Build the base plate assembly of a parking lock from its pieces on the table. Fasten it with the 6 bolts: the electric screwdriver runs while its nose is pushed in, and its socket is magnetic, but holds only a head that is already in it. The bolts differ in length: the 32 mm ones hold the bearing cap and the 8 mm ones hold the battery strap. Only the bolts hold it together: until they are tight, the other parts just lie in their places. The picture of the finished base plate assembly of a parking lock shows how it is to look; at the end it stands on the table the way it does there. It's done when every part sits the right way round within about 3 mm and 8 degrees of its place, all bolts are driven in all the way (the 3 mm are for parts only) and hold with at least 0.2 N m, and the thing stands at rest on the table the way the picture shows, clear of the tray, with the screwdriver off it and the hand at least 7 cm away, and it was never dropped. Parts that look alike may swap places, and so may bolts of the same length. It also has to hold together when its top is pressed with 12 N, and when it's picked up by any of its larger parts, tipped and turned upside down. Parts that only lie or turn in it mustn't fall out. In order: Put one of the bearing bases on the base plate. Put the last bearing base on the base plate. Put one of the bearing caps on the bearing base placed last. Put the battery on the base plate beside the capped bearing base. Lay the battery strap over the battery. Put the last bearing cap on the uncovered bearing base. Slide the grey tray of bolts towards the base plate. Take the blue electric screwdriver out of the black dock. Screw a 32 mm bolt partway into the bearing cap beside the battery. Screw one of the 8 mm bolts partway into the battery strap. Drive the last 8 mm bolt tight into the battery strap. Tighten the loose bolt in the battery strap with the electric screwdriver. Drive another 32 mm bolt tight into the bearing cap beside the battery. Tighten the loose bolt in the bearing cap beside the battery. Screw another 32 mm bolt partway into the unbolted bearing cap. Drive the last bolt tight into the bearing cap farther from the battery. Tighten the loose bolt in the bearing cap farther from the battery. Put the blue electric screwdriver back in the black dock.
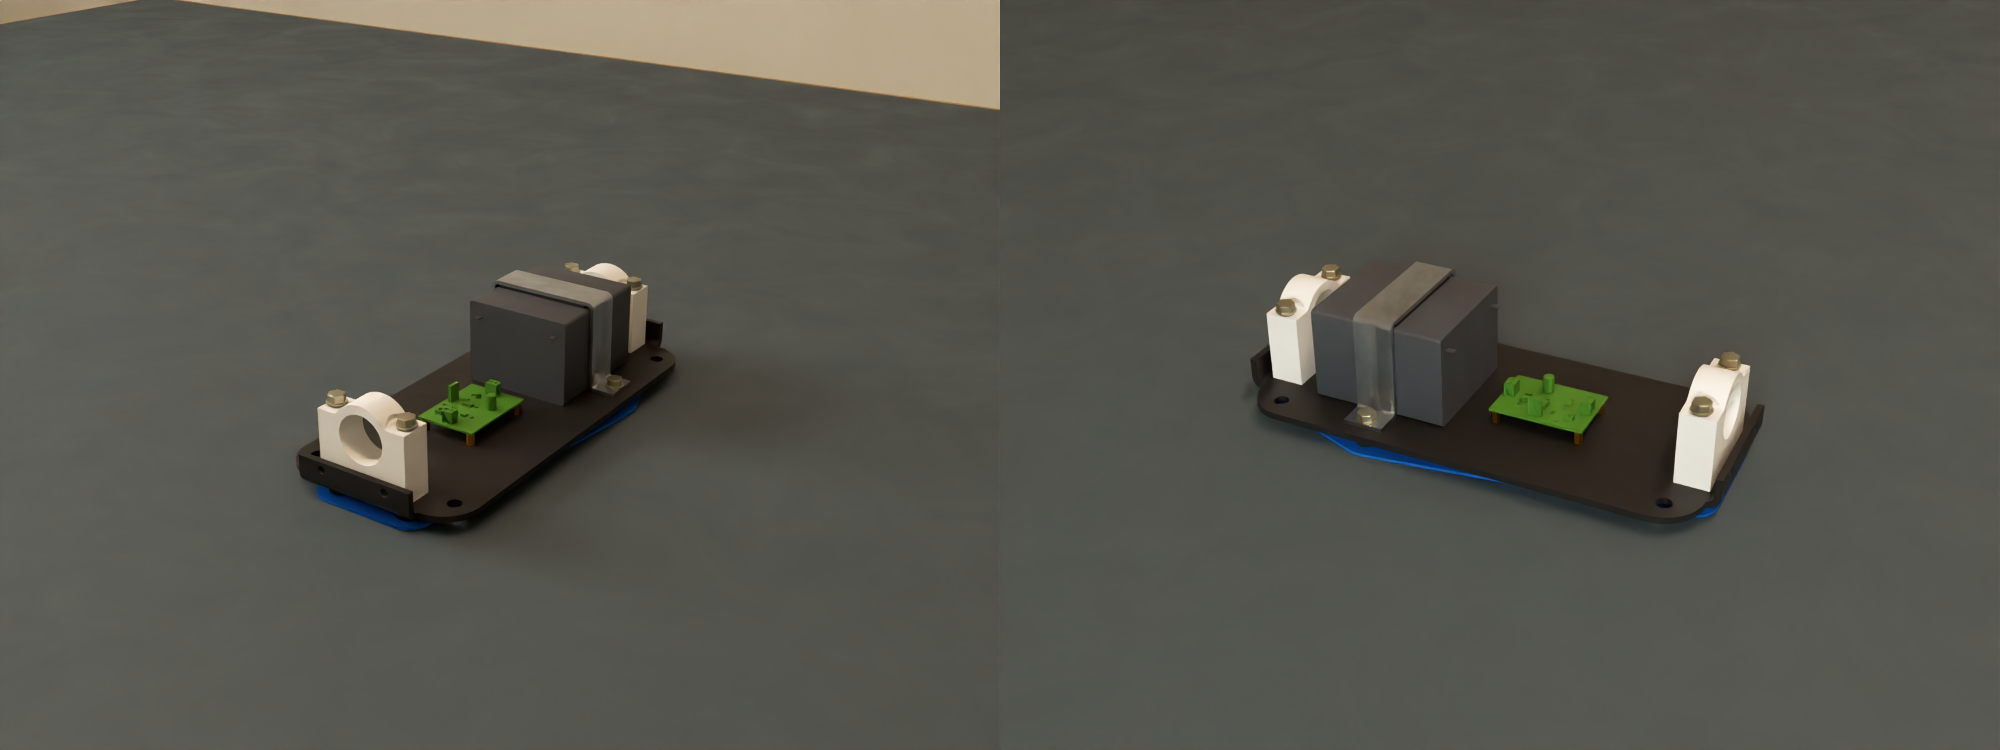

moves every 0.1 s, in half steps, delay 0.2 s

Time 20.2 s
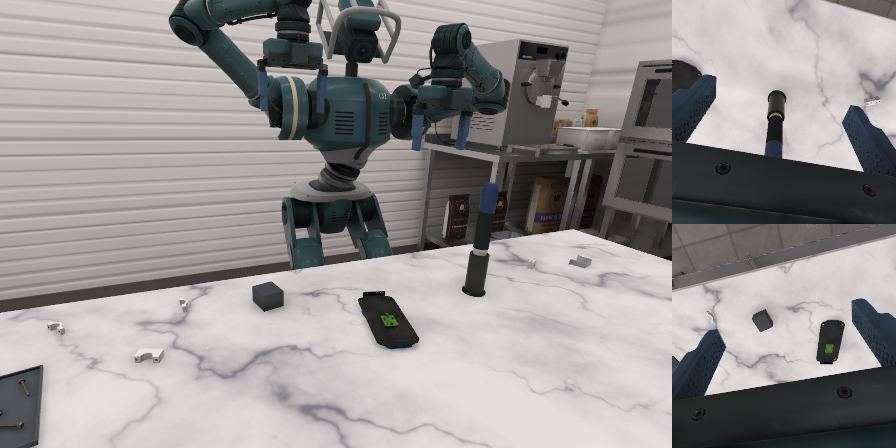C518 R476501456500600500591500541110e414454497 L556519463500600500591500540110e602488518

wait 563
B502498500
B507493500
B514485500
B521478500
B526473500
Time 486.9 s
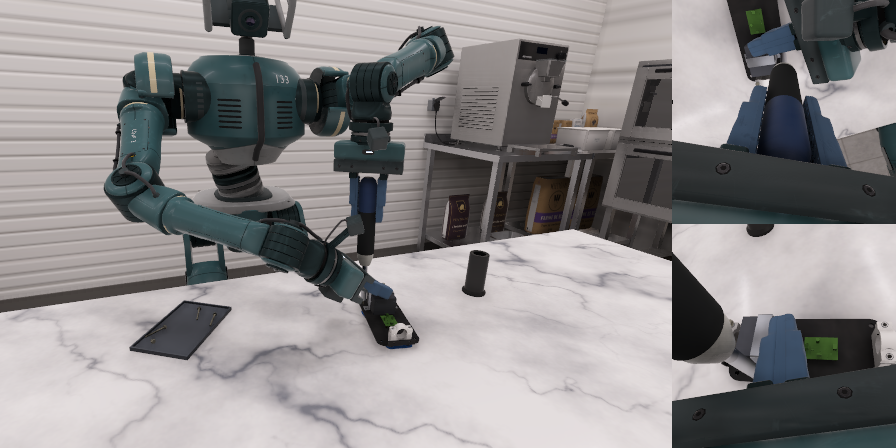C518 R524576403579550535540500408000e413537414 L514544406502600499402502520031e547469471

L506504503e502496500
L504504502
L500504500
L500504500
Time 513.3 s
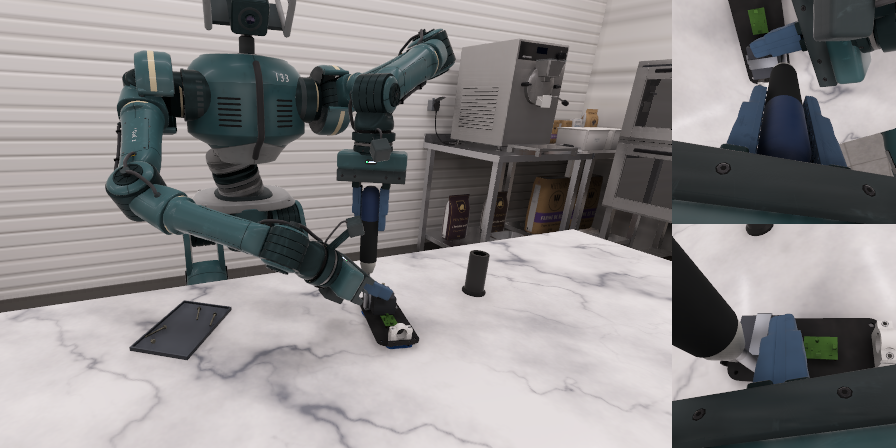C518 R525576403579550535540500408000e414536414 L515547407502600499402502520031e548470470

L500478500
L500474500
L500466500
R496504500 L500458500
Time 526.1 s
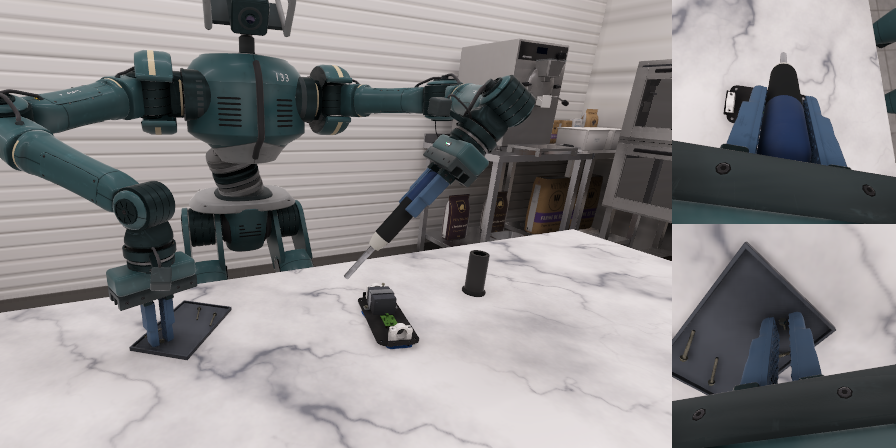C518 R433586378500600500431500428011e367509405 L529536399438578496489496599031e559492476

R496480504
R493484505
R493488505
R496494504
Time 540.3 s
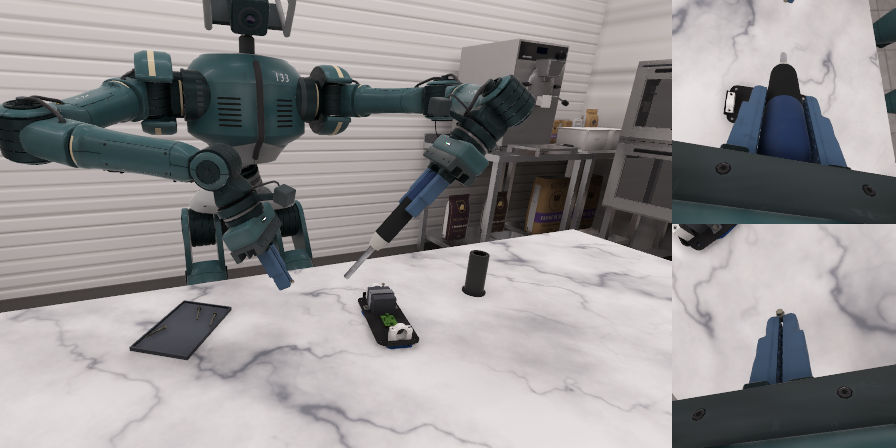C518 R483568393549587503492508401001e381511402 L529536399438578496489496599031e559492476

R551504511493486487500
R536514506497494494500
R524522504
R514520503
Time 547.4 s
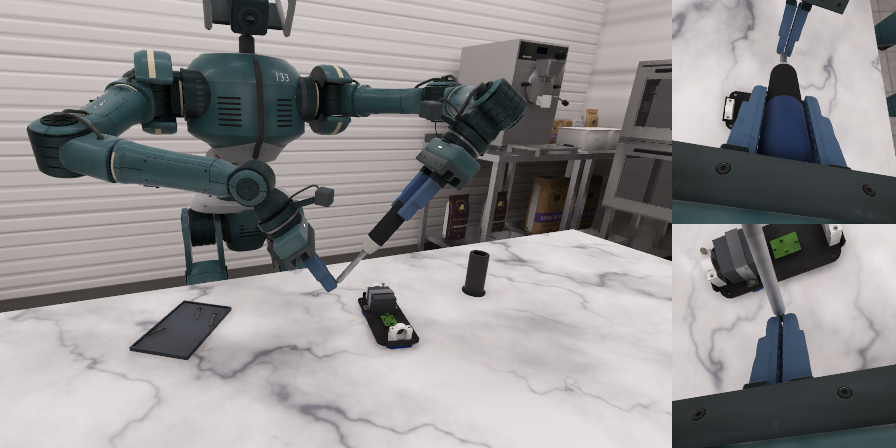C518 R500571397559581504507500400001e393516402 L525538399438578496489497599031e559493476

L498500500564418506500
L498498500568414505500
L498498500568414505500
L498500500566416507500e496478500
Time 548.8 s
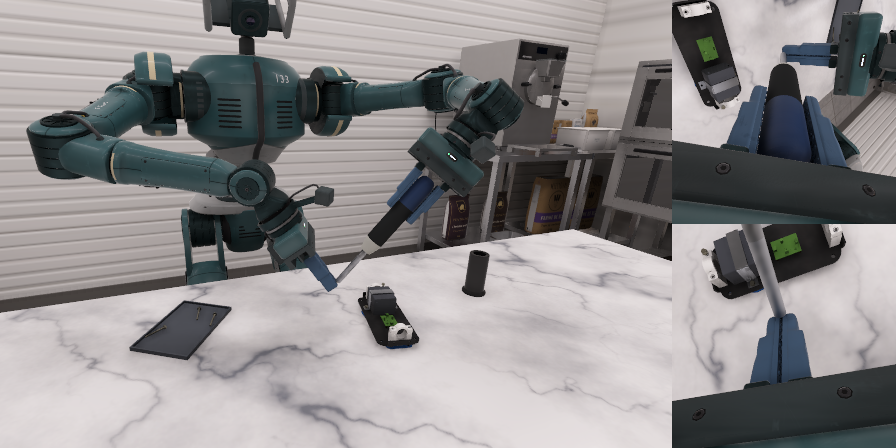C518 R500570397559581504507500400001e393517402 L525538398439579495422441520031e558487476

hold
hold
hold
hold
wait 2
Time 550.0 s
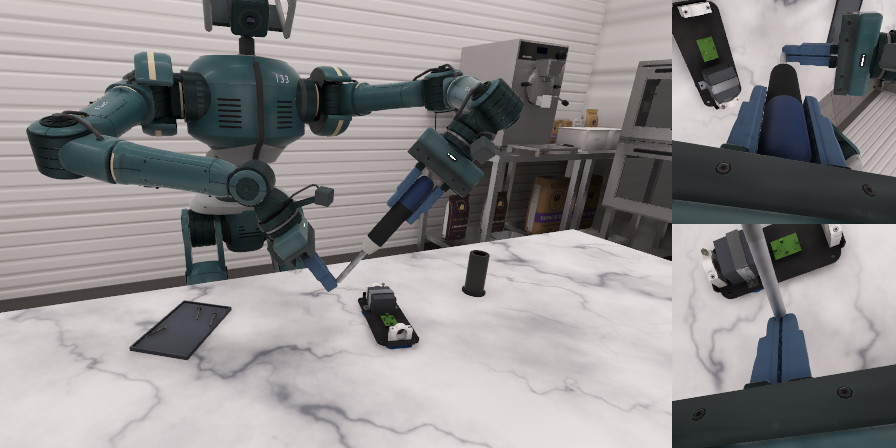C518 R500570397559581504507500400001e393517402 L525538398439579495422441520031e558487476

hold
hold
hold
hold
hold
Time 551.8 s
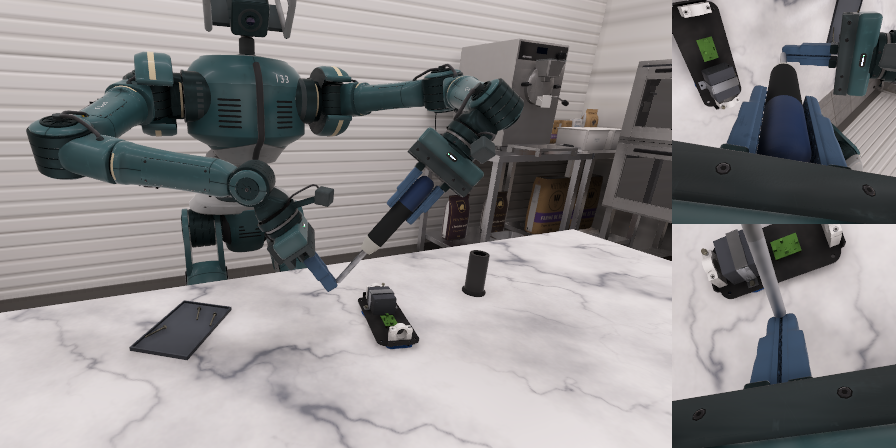C518 R500570397559581504507500400001e393517402 L525538398439579495422441520031e558487476

hold
hold
hold
hold
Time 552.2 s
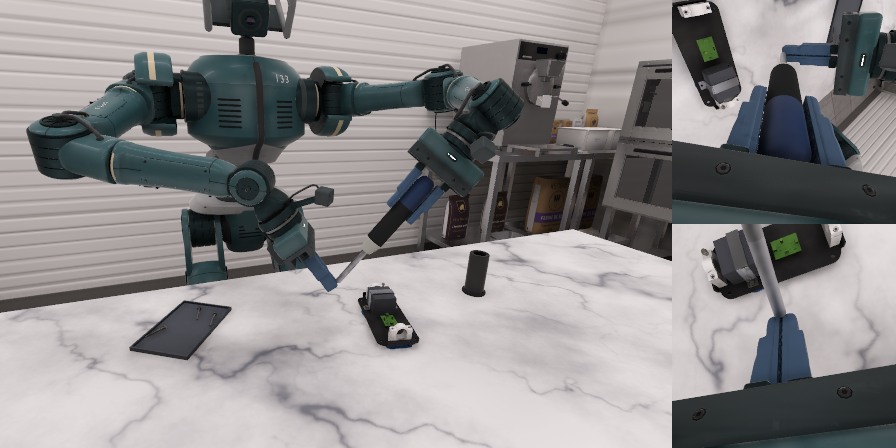C518 R500570397559581504507500400001e393517402 L525538398439579495422441520031e558487476

hold
hold
hold
hold
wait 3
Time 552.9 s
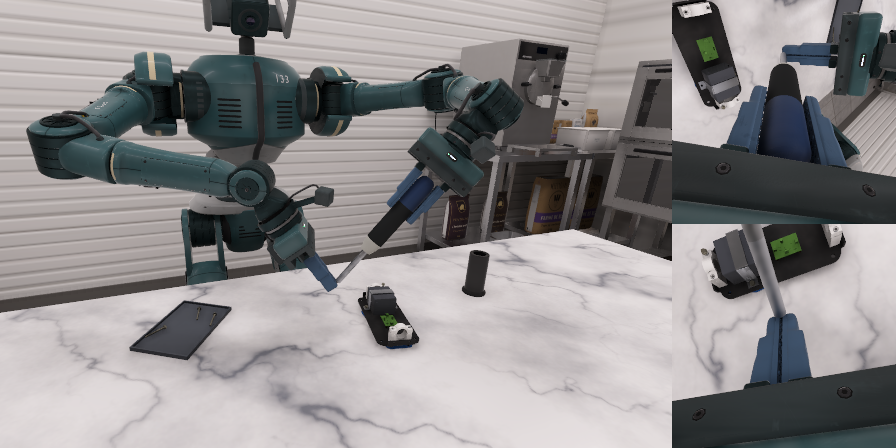C518 R500570397559581504507500400001e393517402 L525538398439579495422441520031e558487476

hold
hold
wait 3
R500502500498500500514
R500502500498500500511
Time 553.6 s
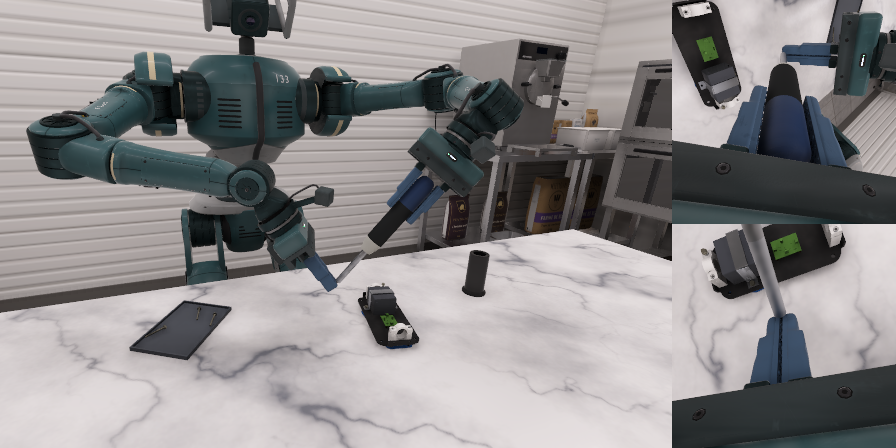C518 R500570397559581504507500400001e393517402 L525538398439579495422441520031e558487476

L500498500
hold
R500498500
R496494500 L502496500
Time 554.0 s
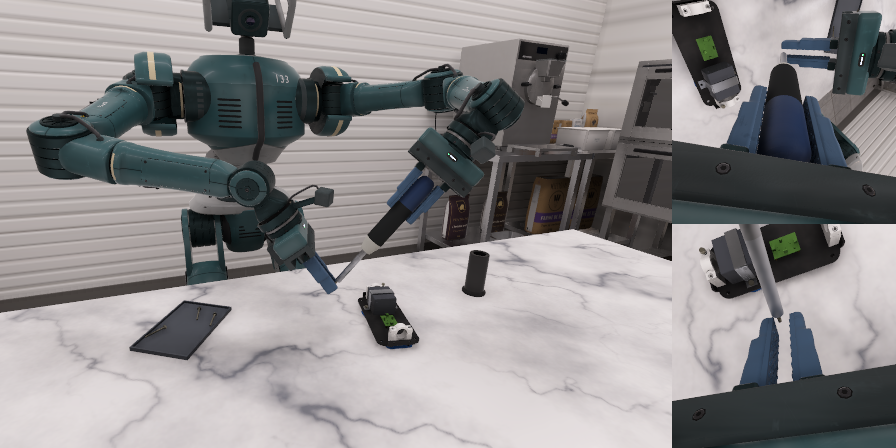C518 R500571397559581504507500400012e393517402 L525538399439579495422441520031e558487476

R494488501502498498500 L504492500500500500500
R500482502503496494500 L510484505501500492500
R510478505503490490500 L513480511500500484500
R535482512506480481500 L514482522501500468500
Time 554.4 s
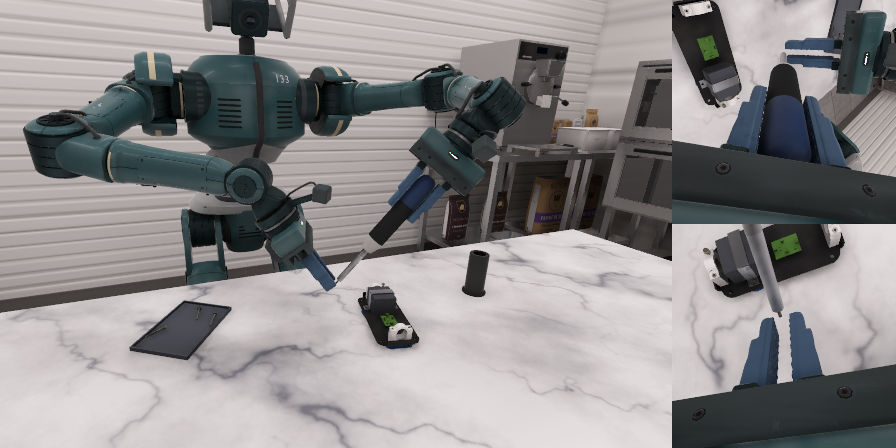C518 R499569397560580505508500400012e392516402 L526537399439579495422441520031e558487476

R565488517509472469500 L515486530503500454500
R579502518510468463500 L515490532503500446500
R581514516508470461488 L515498534506500444500
R567524515505476468500 L511512529505500454500
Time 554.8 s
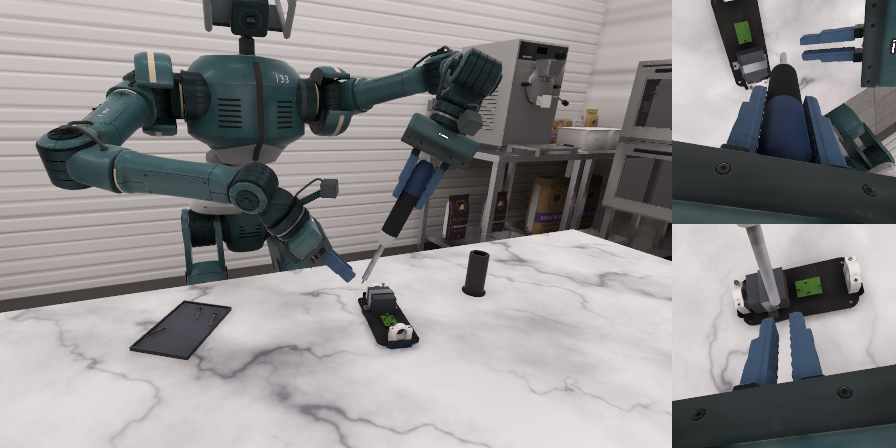C518 R511566400573565523528503404012e399524405 L530534405470595496406472520031e558475481

R549532513504484478500 L508524521503500468500
R533532509501492488500 L505532513502500482500
R519530506 L502534504501500492500
R510522503500500498500 L500528502
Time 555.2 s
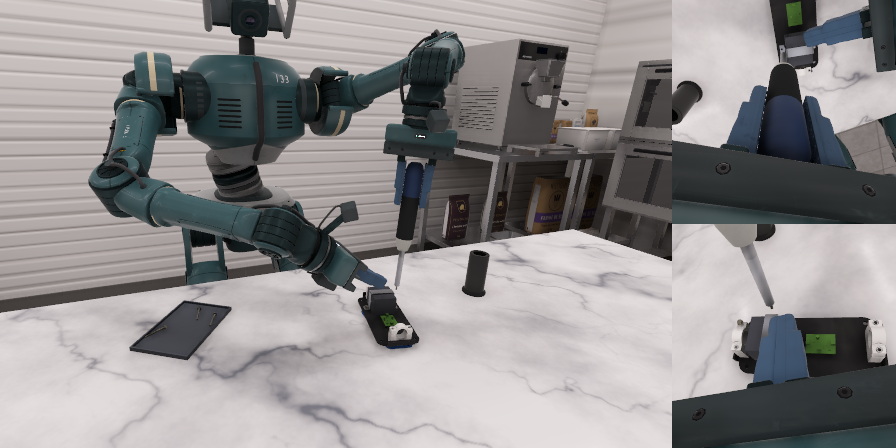C518 R522572402579551535540500408000e409534411 L532538409496600498402496519031e556469481

R506514503 L498518502
R502506502
L500500500
hold
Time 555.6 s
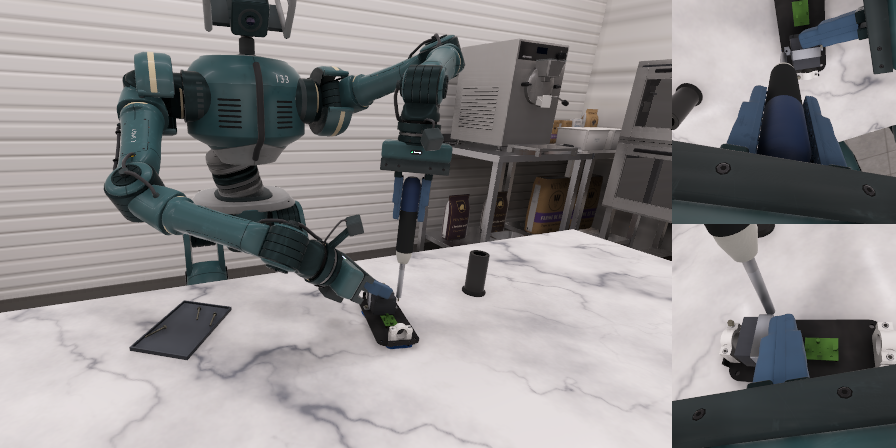C518 R525576403580549535541500409000e413537414 L532544410498600499402498519031e556471480

L500498500
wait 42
L498500500
L496502500
L494502499
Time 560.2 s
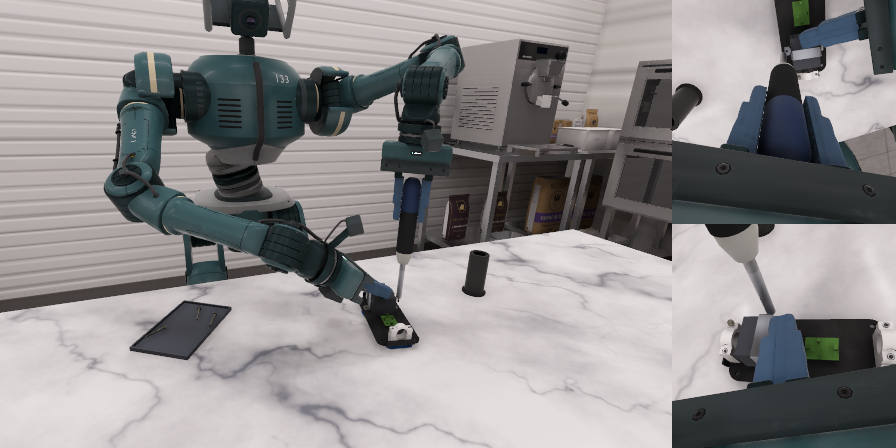C518 R524576403579550535540500409000e413537414 L532544410498600499402498519031e556471480

L492504497
R500500500 L494504497
L498502500
L500502500
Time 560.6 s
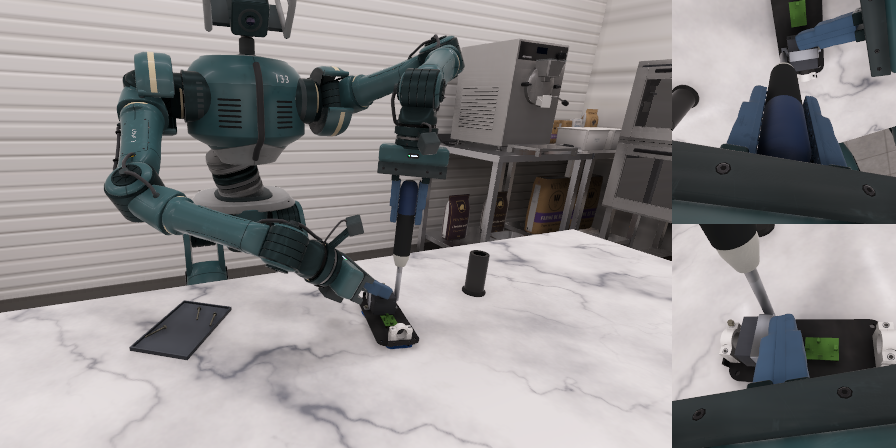C518 R524576403579550535540500409000e413537414 L530545409498600499402498519031e556471479

L500502500
L500502500
L500504500
L500504500
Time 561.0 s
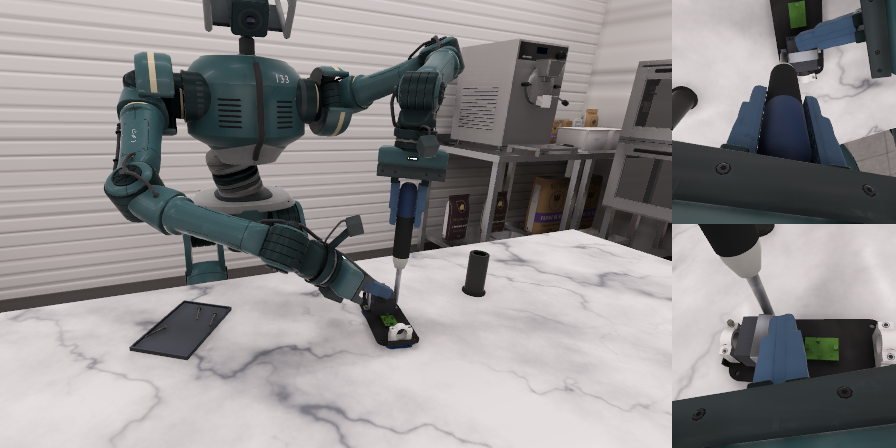C518 R524576403579550535540500409000e413537414 L530546409498600499402498519031e556472479

L500504500
hold
L500502502
L500498500
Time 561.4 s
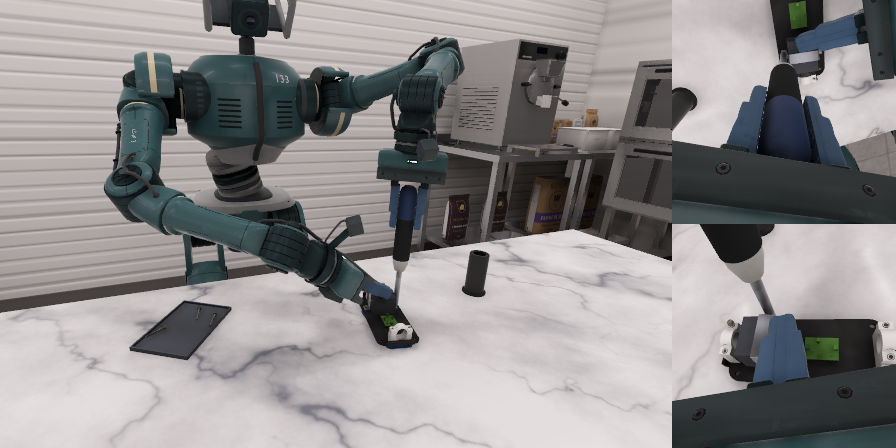C518 R524576403579550535540500409000e413537414 L530547409498600499402498519031e556472478

L500498500
hold
hold
hold
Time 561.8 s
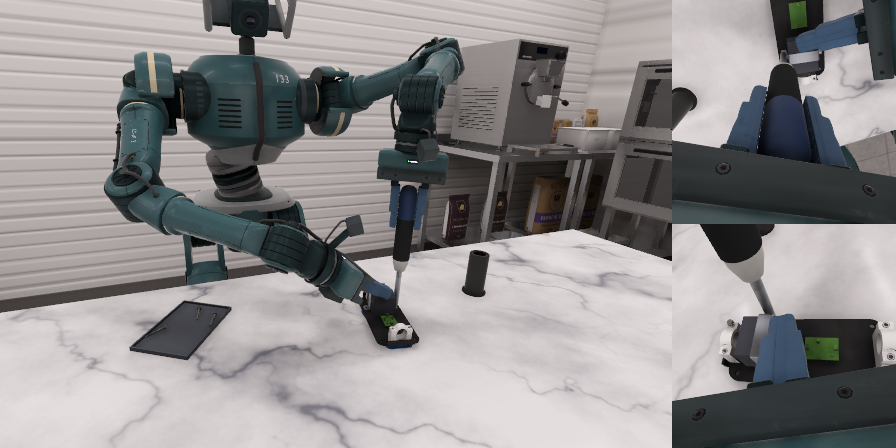C518 R524576403579550535540500409000e413537414 L530547409498600499402498519031e556473478

hold
hold
hold
hold
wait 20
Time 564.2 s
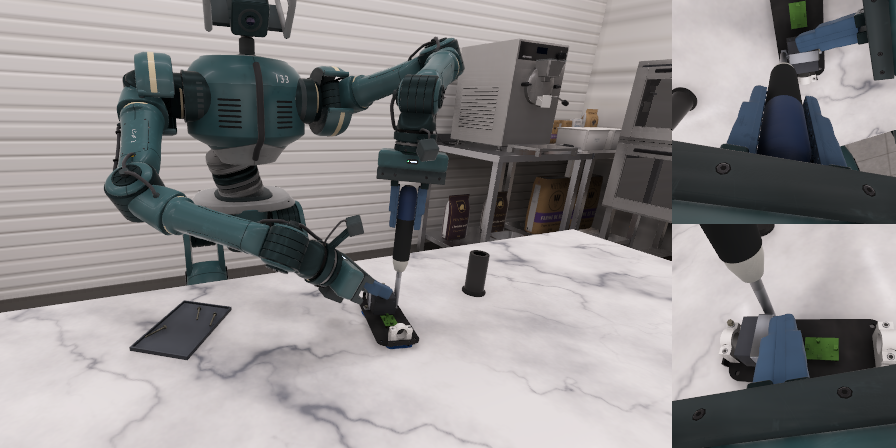C518 R524576403579550535540500409000e413537414 L530547409498600499402498519031e556473478

hold
hold
hold
hold
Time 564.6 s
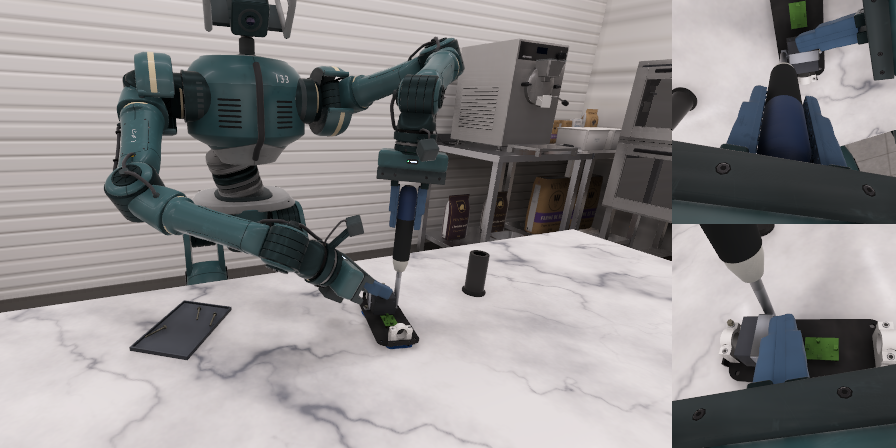C518 R524576403579550535540500409000e413537414 L530547409498600499402498519031e556473478

hold
hold
hold
hold
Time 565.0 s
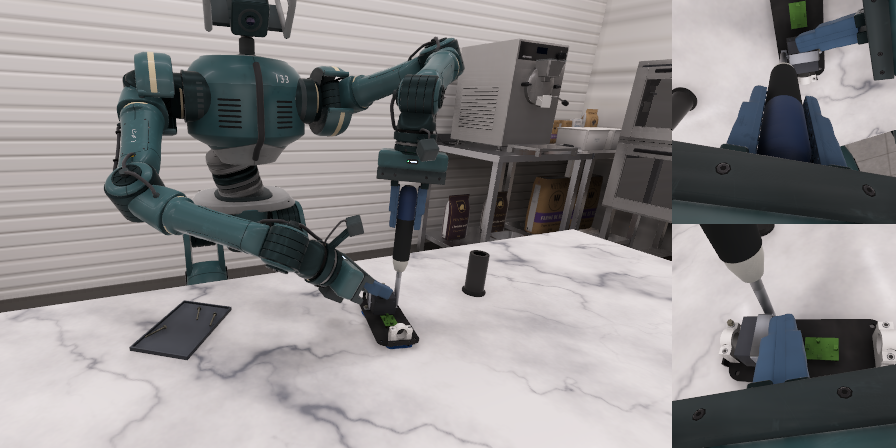C518 R524576403579550535540500409000e413537414 L530547409498600499402498519031e556473478

hold
hold
hold
hold
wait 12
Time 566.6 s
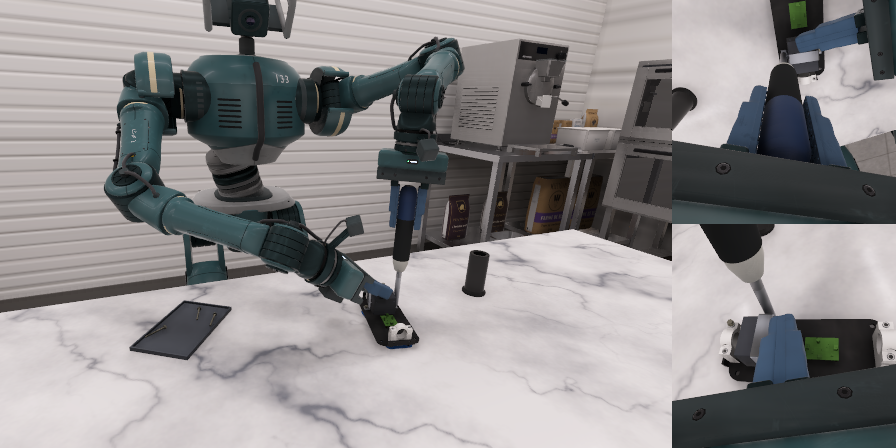C518 R524576403579550535540500409000e413537414 L530547409498600499402498519031e556473478

hold
hold
hold
hold
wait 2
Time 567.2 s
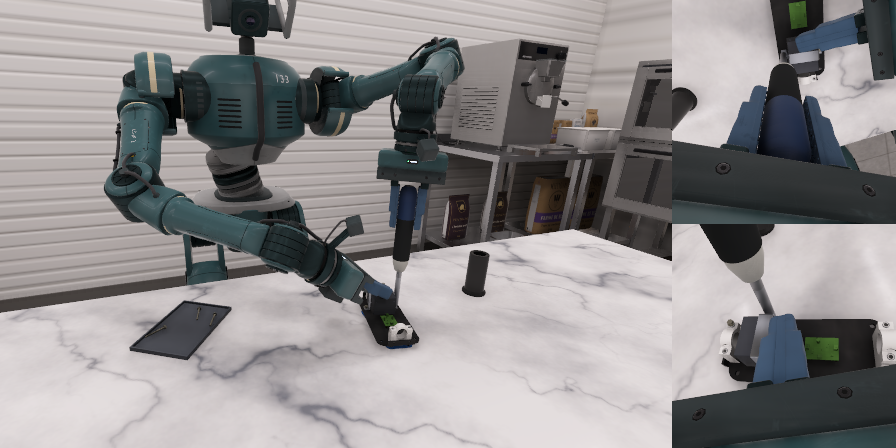C518 R524576403579550535540500409000e413537414 L530547409498600499402498519031e556473478

hold
hold
hold
hold
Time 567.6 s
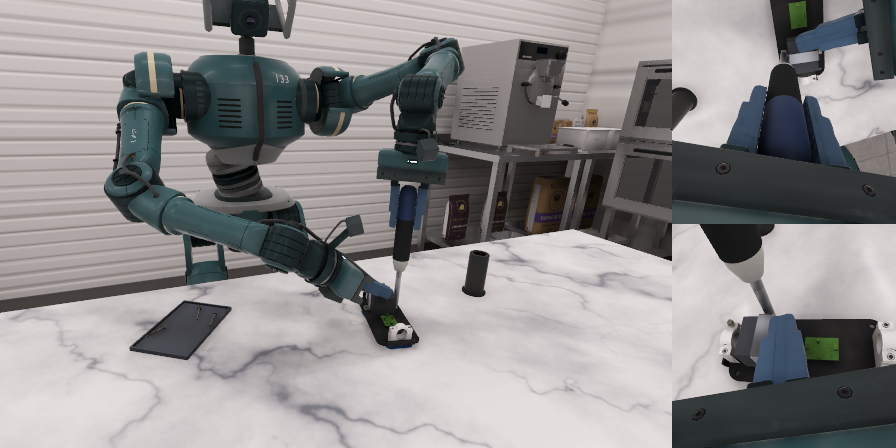C518 R524576403579550535540500409000e413537414 L530547409498600499402498519031e556473478

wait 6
L500502500
L498508500
L498514500
hold
L500510500
L500512502
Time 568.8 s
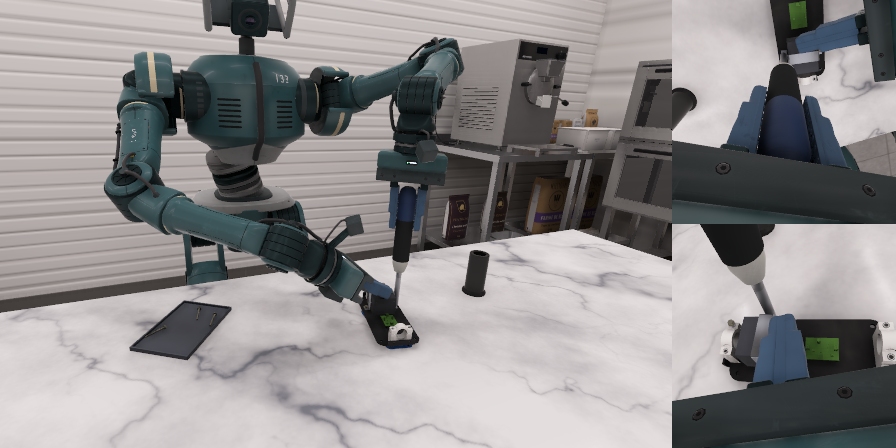C518 R524576403580550535540500409000e413537414 L530548409498600499402499519031e556473478

hold
L500512500
L500512500
hold
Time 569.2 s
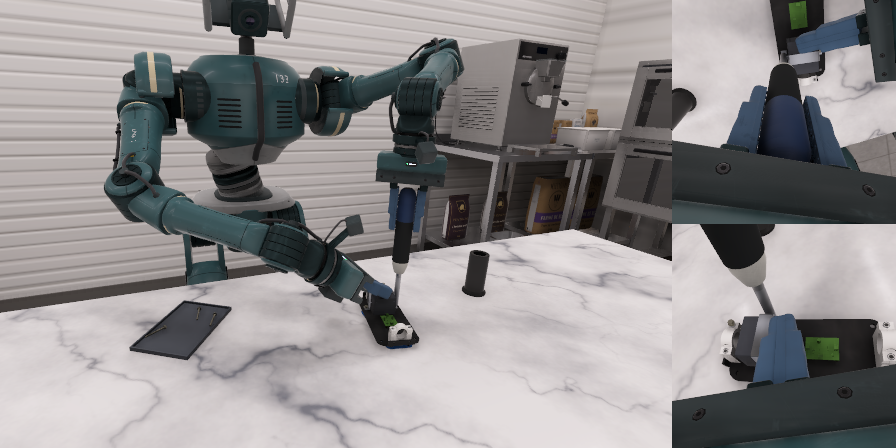C518 R524576403580550535540500409000e413537414 L530548409499600499402499519031e556473478

hold
L500514500
hold
hold
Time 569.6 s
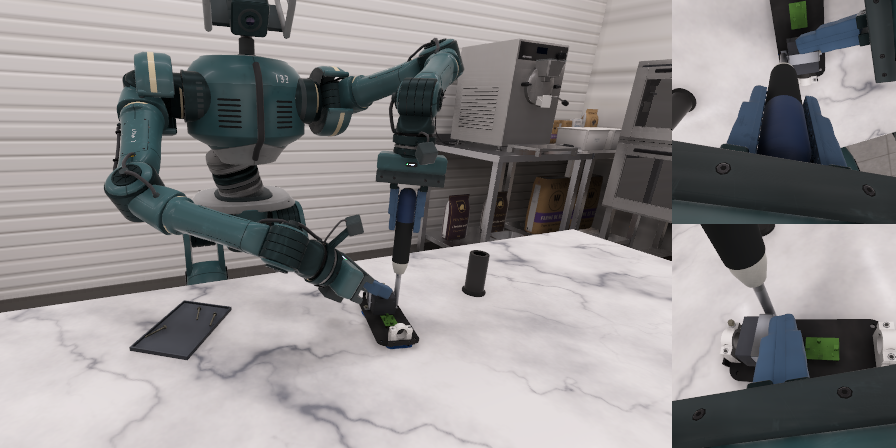C518 R524576403580550535540500409000e413537414 L530548409498600499402499519031e556473478

hold
hold
hold
hold
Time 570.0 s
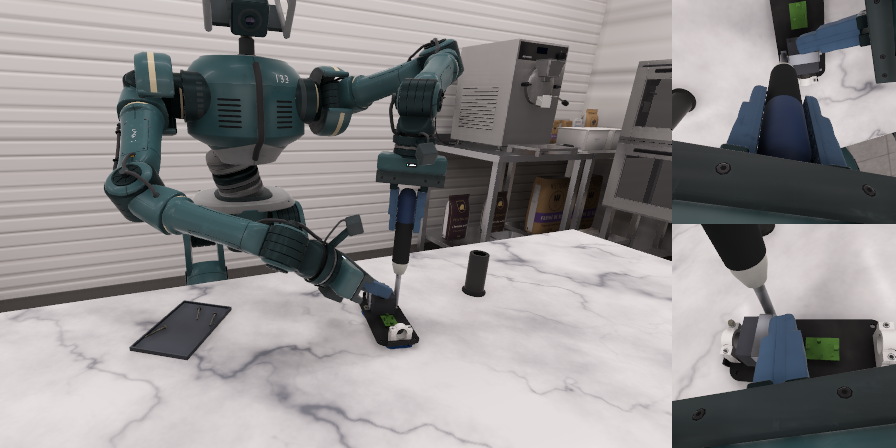C518 R524576403580550535540500409000e413537414 L530548409498600499402499519031e556473478

L500514502
hold
hold
hold
